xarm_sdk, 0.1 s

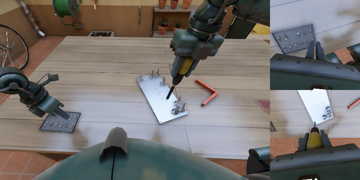R 374 -189 254, 1 10 -99, 0 -99 -10, 35. L 377 238 75, 0 -24 -97, -58 -79 19, 7. Base. Camera 107 -10 497, 66 -8 -75, -13 -99 0
right.set_servo_cartesian([373.7, -189.3, 254.4, -174.2, -0.5, -0.1])
right.set_gripper_position(268)
left.set_servo_cartesian([377.0, 237.9, 74.9, 168.9, -8.1, -34.9])
left.set_gripper_position(57)
base.move(0.0, 0.0, 0.0)

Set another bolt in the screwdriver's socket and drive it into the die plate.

right.set_servo_cartesian([367.6, -212.6, 238.5, -179.7, -0.3, 0.0])
right.set_gripper_position(6)
left.set_servo_cartesian([367.6, 281.6, 52.2, 175.1, -2.0, -20.9])
left.set_gripper_position(67)
base.move(0.0, -0.1, 0.0)
